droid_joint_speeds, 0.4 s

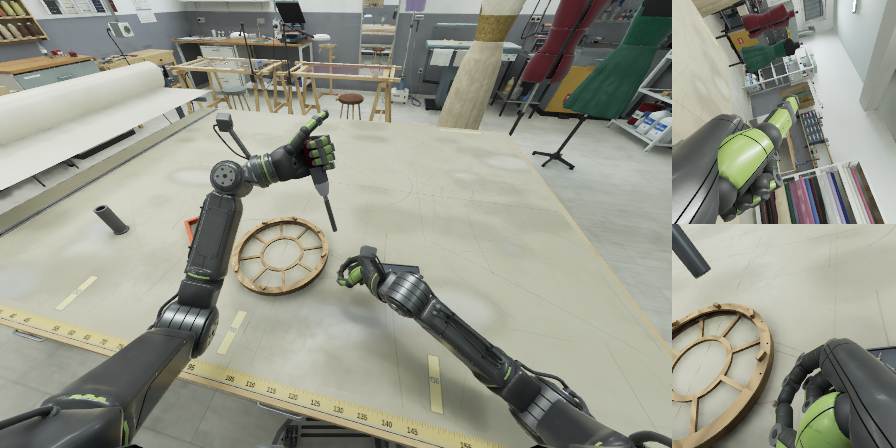R joints 17 27 -43 124 15 -66 96, 426 -6 845, 11 76 -64, 93 -30 -20, 0, tips 18 41 106, 20 53 108, 7 45 63, -10 43 56, -22 42 51. L joints 41 12 -14 95 99 -57 63, 509 -4 1174, -36 -86 35, -89 44 16, 0, tips 65 -95 79, 22 -33 66, 5 -32 67, -11 -31 67, -29 -45 76. Torso joints 393. Base. Head 0 45. Camera 104 0 1364, 70 0 -71, 0 -100 0

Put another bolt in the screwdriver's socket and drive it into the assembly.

[-0.41, 0.12, 0.33, -0.02, 0.20, 0.88, 0.31, 1.00, 0.003, -0.002, 0.000, 0.000, 0.000, 0.000, 0.000, 0.000, 0.000, 0.000, 0.000, 0.000, 0.000, 0.000, 0.000, 0.00, 0.00, 0.00, 0.00, 0.00, 0.00, 0.00, 1.00, 0.000, 0.000, 0.000, 0.000, 0.000, 0.000, 0.000, 0.000, 0.000, 0.000, 0.000, 0.000, 0.000, 0.000, 0.000, 0.001, 0.000, 0.000, 0.000, 0.00, 0.00]
